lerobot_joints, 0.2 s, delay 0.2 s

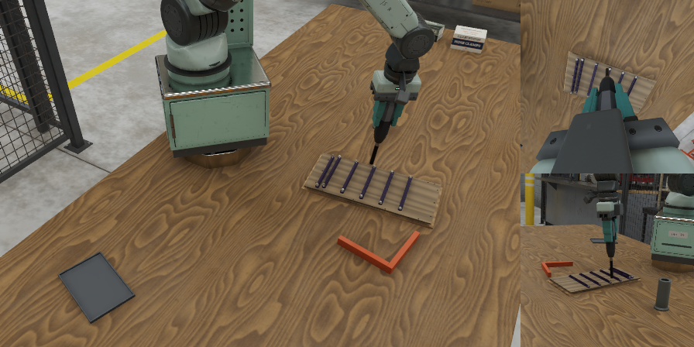R joints -27 47 43 106 -33 45 -84, 221 372 179, -13 -1 -99, 18 98 -3, 30. Camera 1068 -148 809, -74 19 -65, 24 97 1
{"j1.pos": -27.2, "j2.pos": 46.9, "j3.pos": 42.8, "j4.pos": 106.1, "j5.pos": -33.3, "j6.pos": 45.4, "j7.pos": -83.5, "grip.pos": 32}

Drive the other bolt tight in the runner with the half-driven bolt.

{"j1.pos": -26.5, "j2.pos": 47.2, "j3.pos": 43.2, "j4.pos": 105.8, "j5.pos": -33.1, "j6.pos": 45.2, "j7.pos": -84.3, "grip.pos": 0}
